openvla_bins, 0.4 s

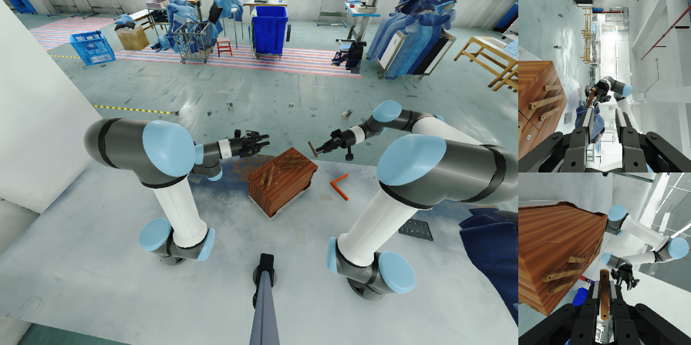R 272 -99 776, -92 39 2, -13 -25 -96, 11. L 22 -135 742, 96 -23 17, 0 -60 -80, 30. Camera 856, 0 -60 -80

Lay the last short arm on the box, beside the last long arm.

64 108 112 94 117 142 1 128 128 128 128 128 128 90
